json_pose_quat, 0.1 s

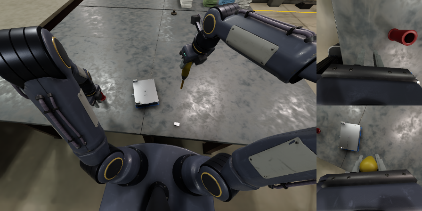R 474 -72 337, 34 20 -92, 50 -87 -1, 34. L 367 405 92, 1 9 -100, 100 -4 0, 24. Base. Camera 40 7 691, 51 5 -86, 11 -99 0
{"right": {"position": [0.474, -0.072, 0.337], "rotation": [0.056, -0.946, -0.253, -0.195], "gripper": 0.034}, "left": {"position": [0.367, 0.405, 0.092], "rotation": [0.032, -0.722, -0.691, -0.034], "gripper": 0.024}, "base": [0.000, 0.000, 0.000]}

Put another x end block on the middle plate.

{"right": {"position": [0.477, -0.091, 0.341], "rotation": [0.053, -0.948, -0.241, -0.199], "gripper": 0.000}, "left": {"position": [0.357, 0.435, 0.089], "rotation": [0.071, -0.745, -0.659, -0.077]}}
